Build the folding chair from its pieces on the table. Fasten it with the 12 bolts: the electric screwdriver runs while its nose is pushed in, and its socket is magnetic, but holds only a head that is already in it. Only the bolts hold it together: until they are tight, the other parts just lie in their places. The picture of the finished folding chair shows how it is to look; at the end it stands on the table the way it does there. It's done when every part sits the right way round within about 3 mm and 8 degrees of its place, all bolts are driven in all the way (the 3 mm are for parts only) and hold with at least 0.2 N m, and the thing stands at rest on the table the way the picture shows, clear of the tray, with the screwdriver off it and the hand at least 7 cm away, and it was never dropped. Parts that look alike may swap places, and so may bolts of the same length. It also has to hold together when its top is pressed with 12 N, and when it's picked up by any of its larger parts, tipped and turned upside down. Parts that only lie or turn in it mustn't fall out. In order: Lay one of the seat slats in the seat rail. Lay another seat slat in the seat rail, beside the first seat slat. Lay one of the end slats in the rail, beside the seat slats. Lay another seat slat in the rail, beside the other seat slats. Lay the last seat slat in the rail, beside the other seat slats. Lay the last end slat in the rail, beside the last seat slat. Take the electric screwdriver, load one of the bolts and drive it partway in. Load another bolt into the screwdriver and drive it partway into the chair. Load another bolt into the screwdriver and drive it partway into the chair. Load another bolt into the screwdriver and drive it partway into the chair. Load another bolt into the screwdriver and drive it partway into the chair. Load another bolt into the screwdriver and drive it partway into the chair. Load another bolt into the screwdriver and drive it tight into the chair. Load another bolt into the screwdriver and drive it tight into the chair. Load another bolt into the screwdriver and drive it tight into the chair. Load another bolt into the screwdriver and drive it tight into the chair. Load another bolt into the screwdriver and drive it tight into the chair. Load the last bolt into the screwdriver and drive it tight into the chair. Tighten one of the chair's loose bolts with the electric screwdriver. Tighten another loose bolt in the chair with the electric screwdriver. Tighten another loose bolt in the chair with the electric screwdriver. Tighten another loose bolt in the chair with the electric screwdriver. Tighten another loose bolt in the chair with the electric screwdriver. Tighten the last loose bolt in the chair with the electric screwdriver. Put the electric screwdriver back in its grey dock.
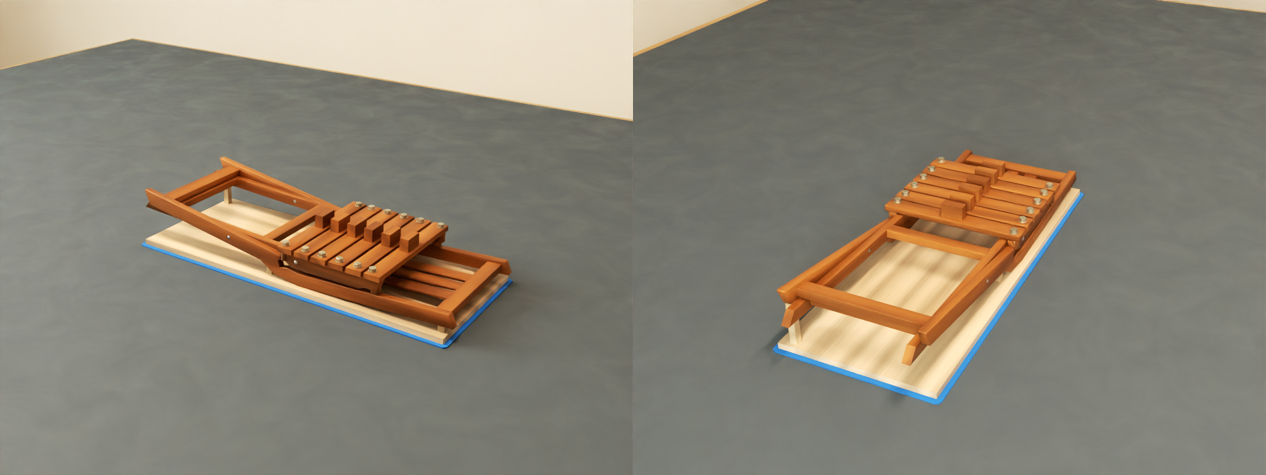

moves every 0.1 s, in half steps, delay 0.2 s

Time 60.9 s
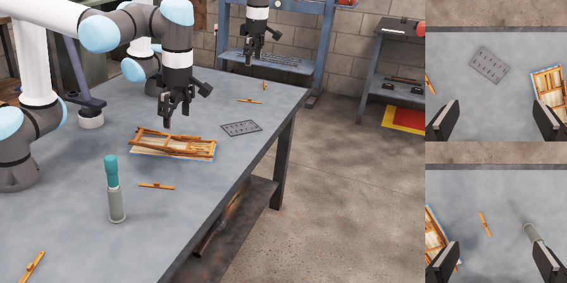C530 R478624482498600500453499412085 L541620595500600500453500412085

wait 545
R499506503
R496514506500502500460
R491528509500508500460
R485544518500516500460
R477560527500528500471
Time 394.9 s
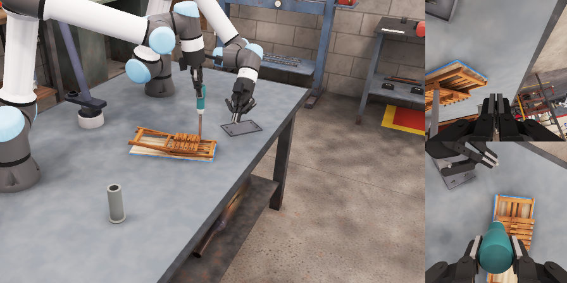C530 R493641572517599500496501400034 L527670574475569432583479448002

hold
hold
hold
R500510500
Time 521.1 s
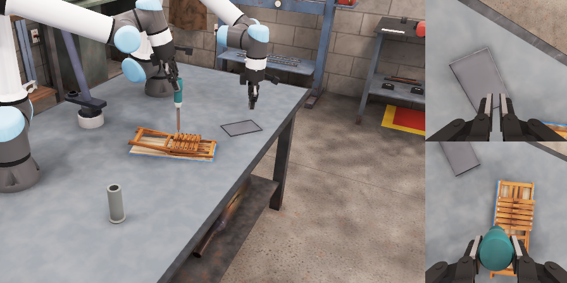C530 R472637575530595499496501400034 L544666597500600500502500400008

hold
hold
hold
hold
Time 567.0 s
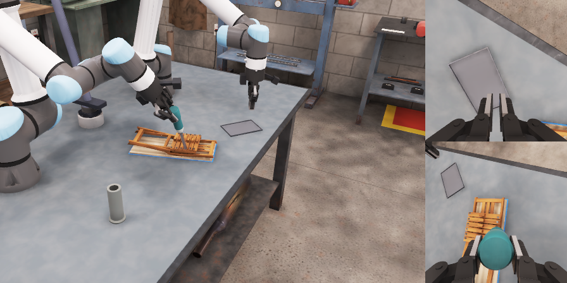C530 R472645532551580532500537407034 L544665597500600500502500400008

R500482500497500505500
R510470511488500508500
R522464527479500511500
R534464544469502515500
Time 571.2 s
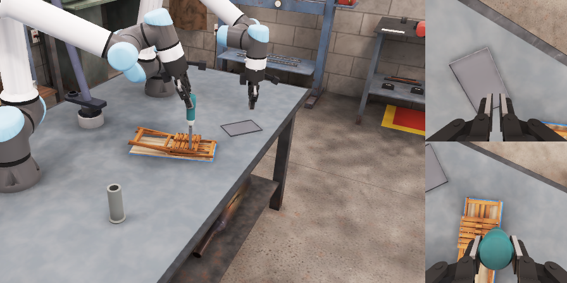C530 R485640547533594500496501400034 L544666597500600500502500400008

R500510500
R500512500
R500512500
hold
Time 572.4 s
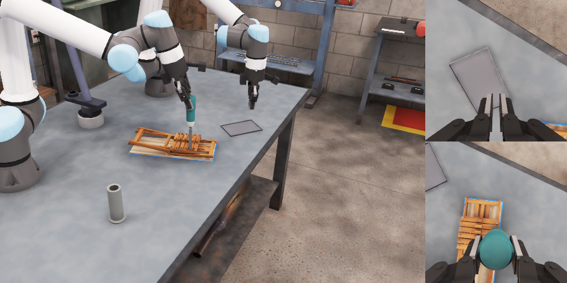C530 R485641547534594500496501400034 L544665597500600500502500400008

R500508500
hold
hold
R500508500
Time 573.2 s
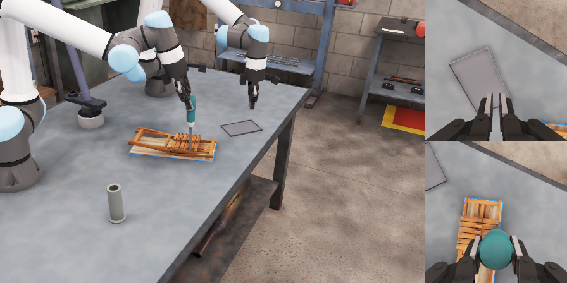C530 R485641547533594500496501400034 L544665597500600500502500400008

hold
R499508498
hold
R500508500
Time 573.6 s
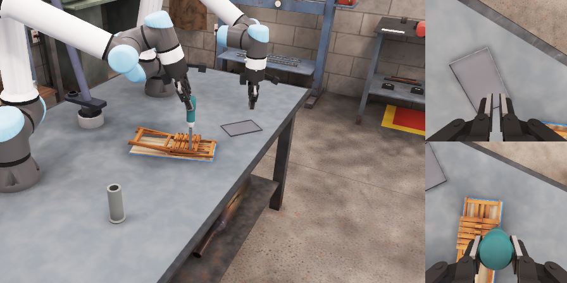C530 R485642547533594500496501400034 L544665597500600500502500400008

hold
hold
hold
hold
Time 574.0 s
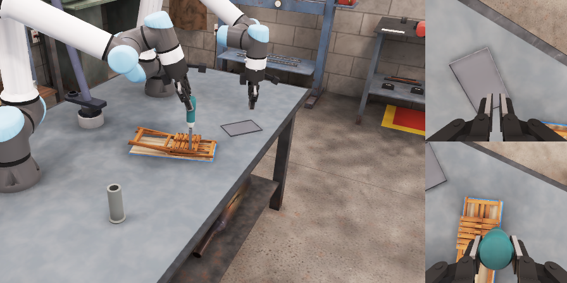C530 R485642547533594500497501400034 L544665597500600500502500400008

hold
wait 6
R500502500
R499496498502500499500
R492496488509500495500
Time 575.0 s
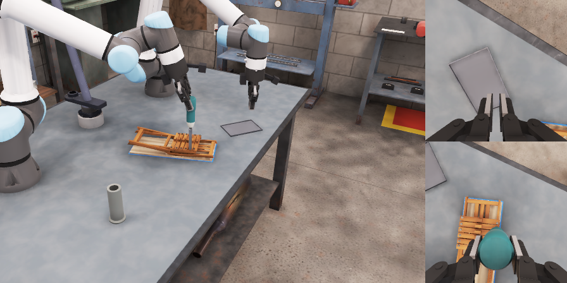C530 R485642547533594500496501400034 L544665597500600500502500400008

R485500473518500490500
R479502463525500487500
R477506457531500485500 L500500500
R474512454533500485500
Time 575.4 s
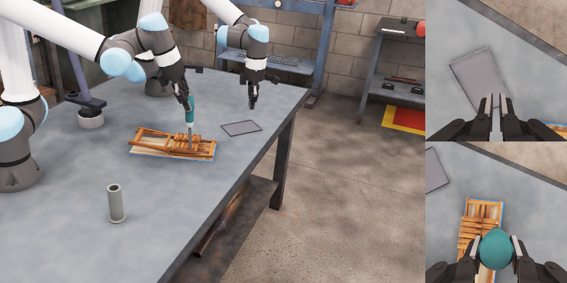C530 R483641544537593506497508400034 L544666597500600500502500400008

R474516454533500485500
R477520461529500486500
R484518470522500490500
R491504480513500496500
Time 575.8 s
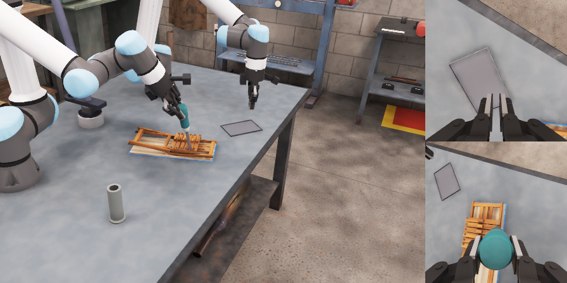C530 R477644534549583528499532405034 L544666597500600500502500400008

R497490491
R503476503493500504500
R511468513485500507500
R523466530475500513500
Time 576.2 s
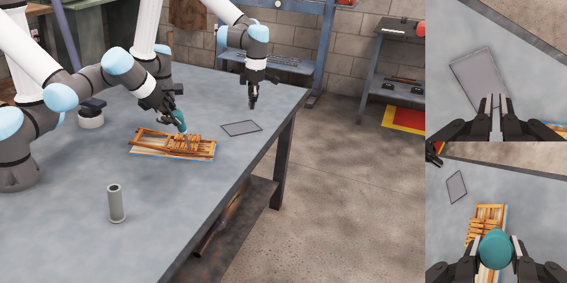C530 R475645529553577536501542409034 L544666597500600500502500400008

R533468548467500515500
R540474556465500516500
R541480558465500516500
R534492550471500514500
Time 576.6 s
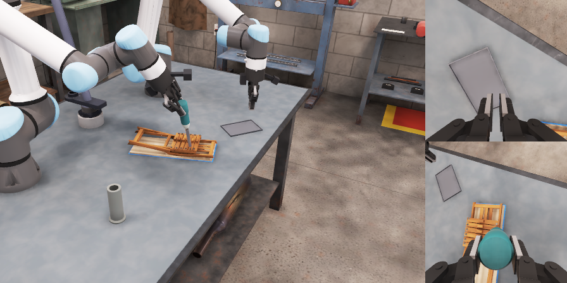C530 R480638535545587522498526403034 L544666597500600500502500400008

R526500540478500510500
R516510522489500506500
R507512508
R503508501
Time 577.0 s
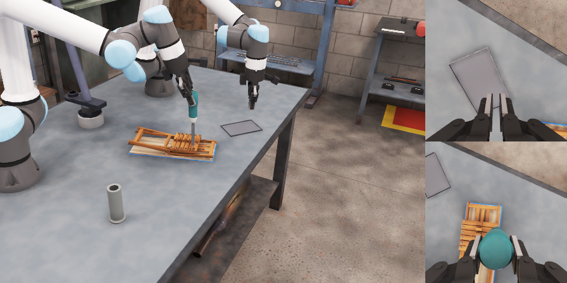C530 R487636546535594501497502400034 L544666597500600500502500400008

R500502500
hold
hold
hold
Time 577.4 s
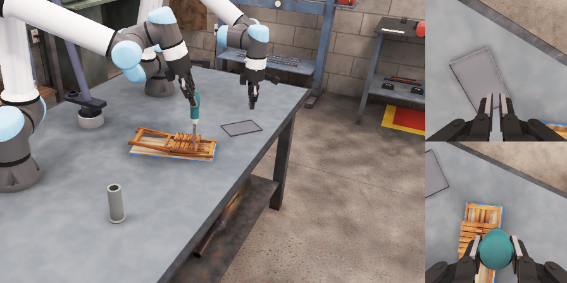C530 R488638547534594500497501400034 L544666598500600500502500400008

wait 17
R499502498
R499508498
R499508498
hold
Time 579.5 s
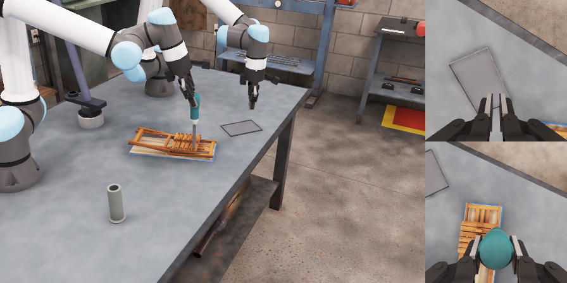C530 R488639547534594500497501400034 L544666597500600500502500400008

R500500500
hold
hold
hold
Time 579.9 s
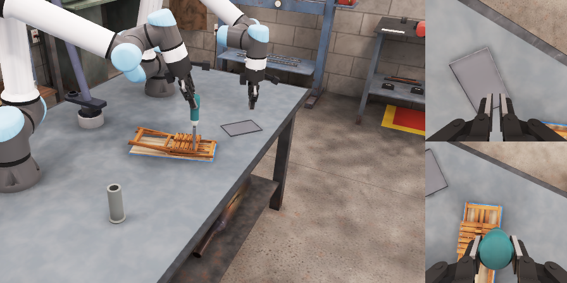C530 R488640547534594500497501400034 L544666597500600500502500400008

hold
R500504500
R500510500
R500512500
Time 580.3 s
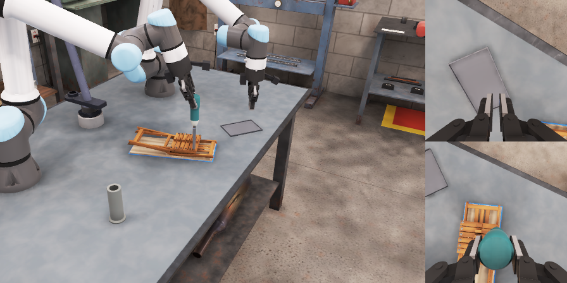C530 R488640547534594500497501400034 L544666597500600500502500400008

R500512500
R500512500
hold
hold
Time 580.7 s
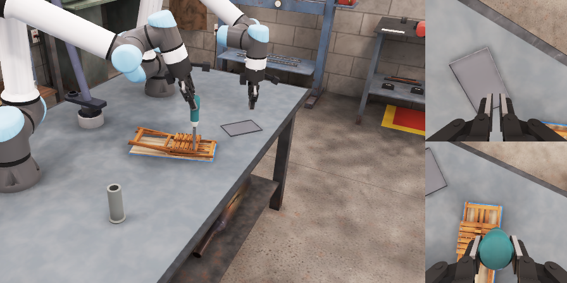C530 R488641547534594500497501400034 L544666597500600500502500400008

R500508500
hold
hold
hold
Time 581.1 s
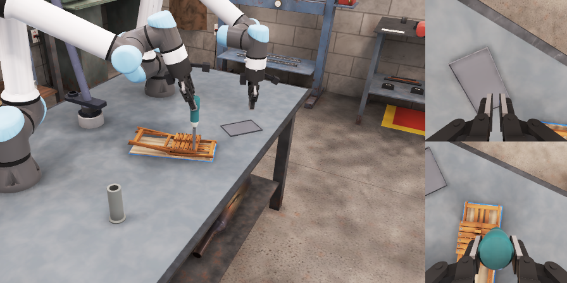C530 R488641547534594500497501400034 L544665597500600500502500400008

hold
R501508502
hold
R502508499
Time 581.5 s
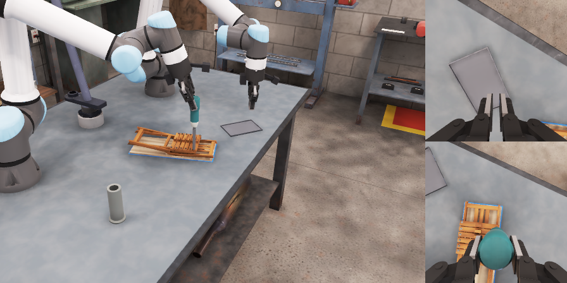C530 R488641547534594500497501400034 L544665597500600500502500400008

hold
R500508500
R500508500
hold
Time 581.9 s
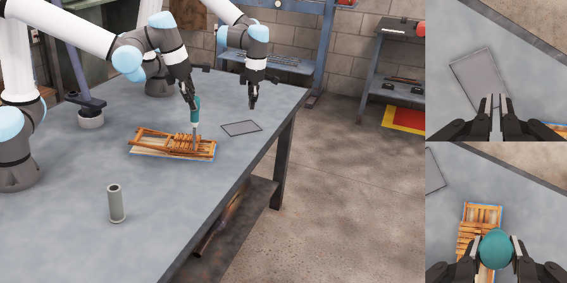C530 R488641547534594500497501400034 L544665597500600500502500400008

R499508498
hold
R500508500
hold
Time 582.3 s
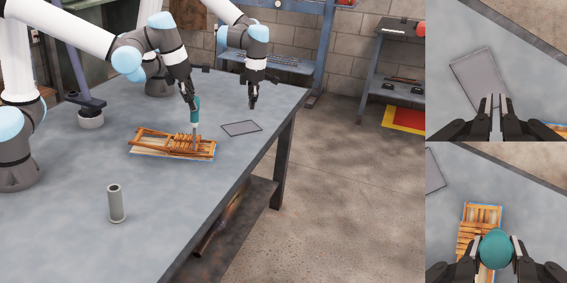C530 R488642547535594500497502400034 L544665597500600500502500400008

hold
hold
hold
hold
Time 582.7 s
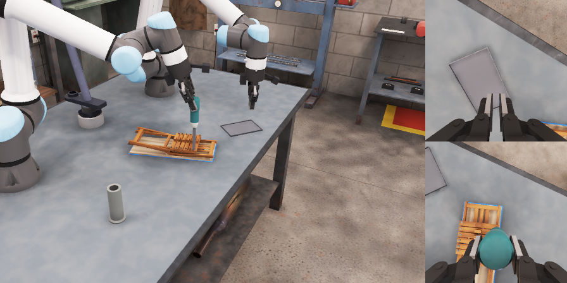C530 R488642547534594500497501400034 L544665597500600500502500400008

hold
hold
hold
hold
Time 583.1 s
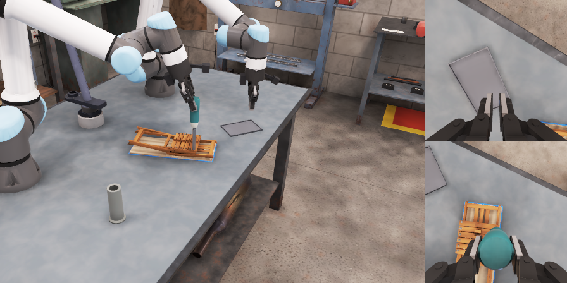C530 R488642547534594500497501400034 L544665597500600500502500400008

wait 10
R500502500
R499496498502500499500
R494496487509500495500
R487500473518500490500
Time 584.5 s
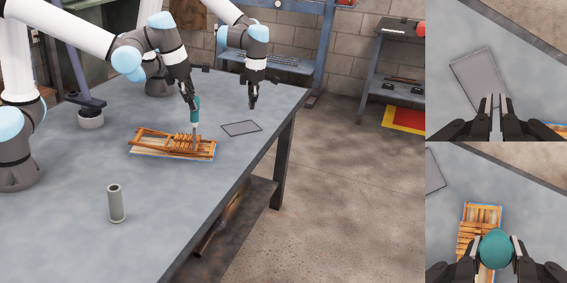C530 R488641547535594500497501400034 L544666597500600500502500400008

R481504462525500487500
R478508454530500484500
R478514453532500483500
R478516454532502483500
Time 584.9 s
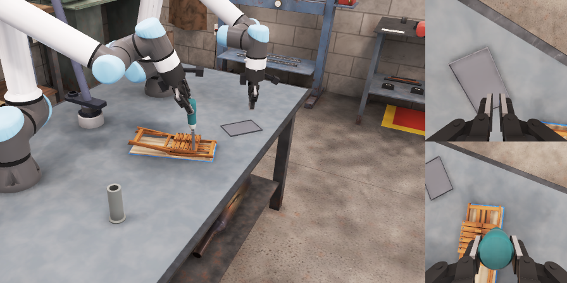C530 R484642540542590514497517401034 L544666598500600500502500400008

R480518460529502486500
R485516469521500489500
R489504480513500494500
R492488488
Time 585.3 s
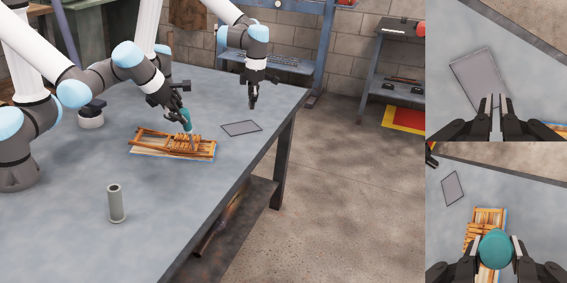C530 R480645530552578534500539408034 L544666597500600500502500400008

R490466482501504502500
R484450470500510506500
R476440453499520515500
R470440441497528522500
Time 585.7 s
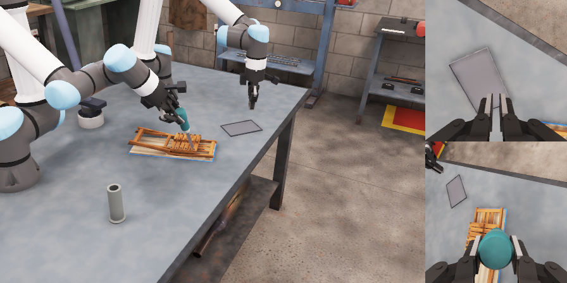C530 R477641526554577535498543410034 L544666597500600500501500400008

R463442434496534525500
R461450433496536525500
R456456432493538523500
R451460430492538522500
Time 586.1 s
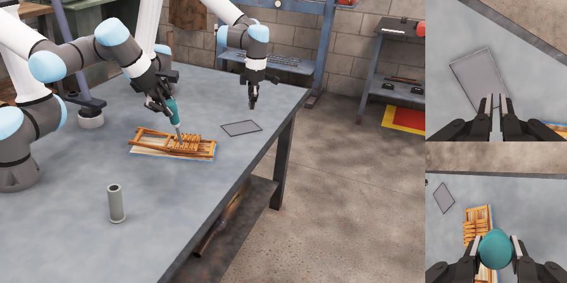C530 R470629513547585523473539412034 L544666597500600500502500400008

R451464428492538520500
R451466428493536517500
R448468427491538516500
R446470425489540516500
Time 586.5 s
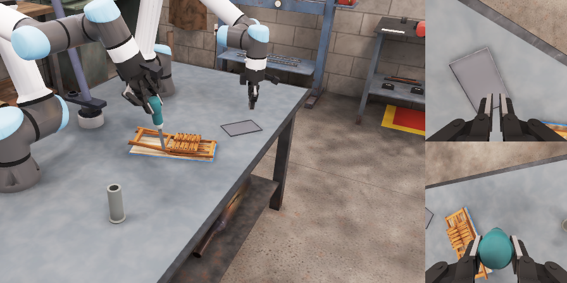C530 R460620498538592506444528422034 L544666597500600500502500400008

R449474429489540516500
R449478430488542515500
R451484434487544511500
R451490436484544510500
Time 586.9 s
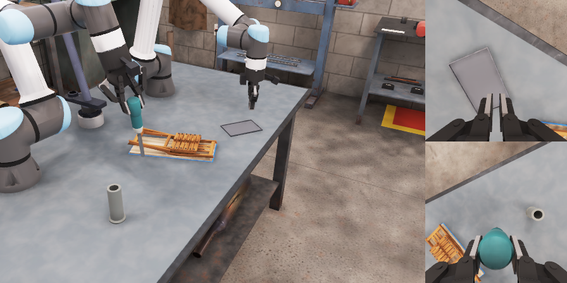C530 R448614483527596490422516440034 L544666597500600500502500400008

R454504444482544510500
R459522453482544508500
R473548469487530506500
R484570484492516503500
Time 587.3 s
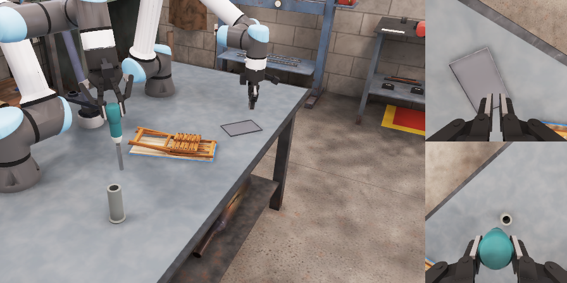C530 R438614470514595472405505468034 L544666597500600500502500400008

R494586494
R499590498498502501500
R502578499
R503560501
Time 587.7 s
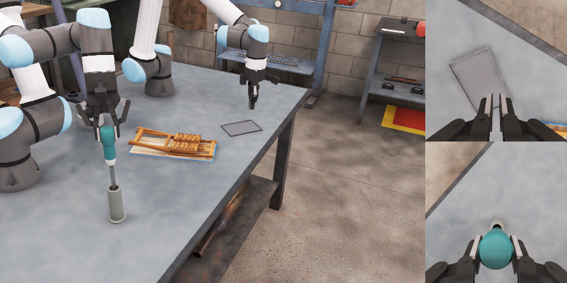C530 R435630467509594466402501478034 L544666597500600500502500400008

R503542501
R500526500
R497512499
R499502498
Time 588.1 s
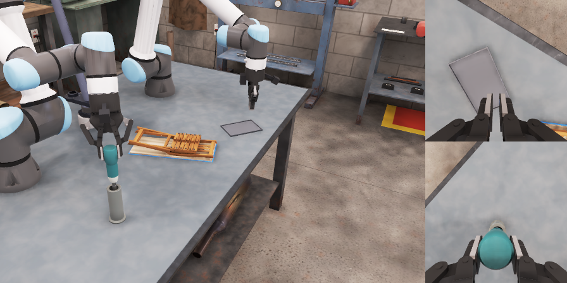C530 R435642467508594466402501478034 L544666597500600500502500400008

hold
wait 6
R500500500
R499508503
R499514503
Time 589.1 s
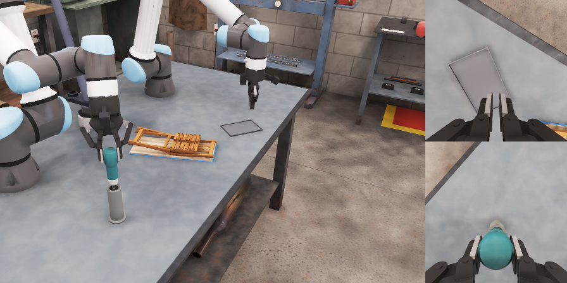C530 R435643466509594466402501478034 L544666597500600500502500400008

R498520501
R500520500
R500516500
R500512500
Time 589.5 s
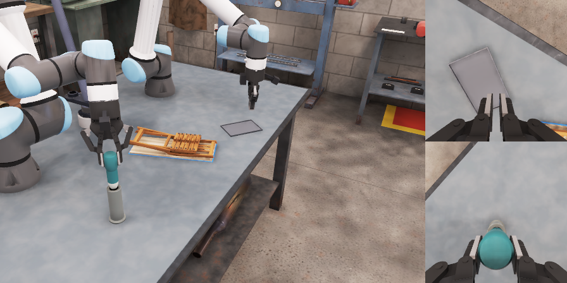C530 R435647467508594466402501478034 L544666597500600500502500400008

R500508500
hold
hold
hold
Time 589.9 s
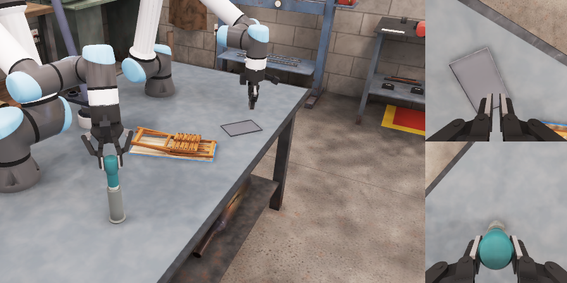C530 R435649466508593465402501478034 L544666597500600500502500400008

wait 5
R501502502502500499522
hold
hold
hold
R500498500
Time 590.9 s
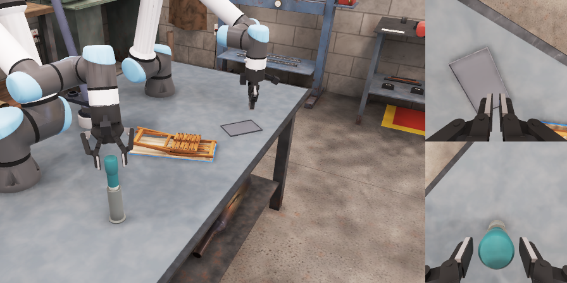C530 R435650467508594466402501478055 L544666597500600500502500400008

R499492503
R498482507
R496466512
R493452517
